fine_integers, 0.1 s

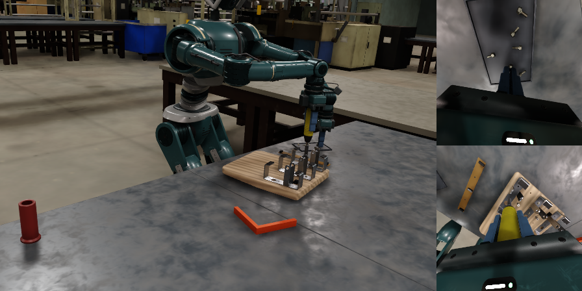R 512 -91 944, 1 1 -100, 71 -70 0, 33. L 460 250 776, 0 0 -100, -48 88 0, 3. Base. Camera 979 -1503 1353, -48 81 -33, 85 53 5
51250,-9093,94400,-28988,-12079,-205,3299,46042,25047,77563,7710,-30435,-39,273,0,0,0

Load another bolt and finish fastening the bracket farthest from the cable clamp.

51248,-9090,94000,-29012,-12092,-212,10,46034,25040,77565,7701,-30447,-37,45,-14,-22,-3
